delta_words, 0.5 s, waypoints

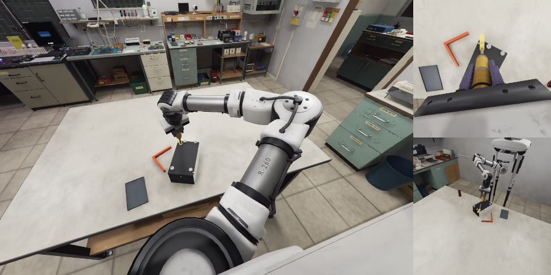R -138 474 483, -6 95 32, 84 -12 53, 30. Base. Head -17 47. Camera 714, 0 73 69, 100 0 0

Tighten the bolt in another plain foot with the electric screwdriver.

R right 2 up 1 near 12 tipaway 5 tipleft 1 close 29 B500500500 E501500
